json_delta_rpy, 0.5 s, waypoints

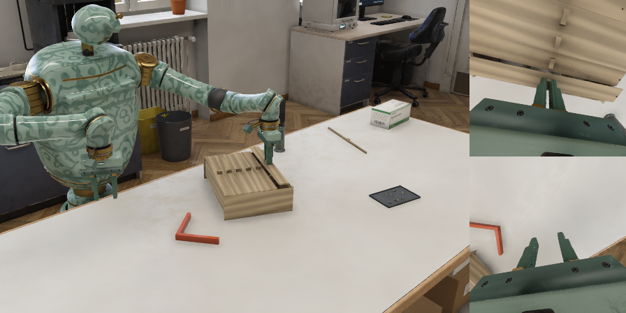R 472 -248 166, 1 0 -100, -64 -77 0, 39. L 632 312 119, 0 0 -100, -82 57 0, 7. Base. Camera 1532 -963 834, -58 70 -41, 77 63 0

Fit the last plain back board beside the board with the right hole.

{"right": {"position": {"x": -0.1, "y": 0.0, "z": 0.1}}, "left": {"position": {"x": 0.5, "y": -0.8, "z": -7.4}, "rotation": {"roll": 0.0, "pitch": -0.2, "yaw": 0.0}, "grip": 0.00}}
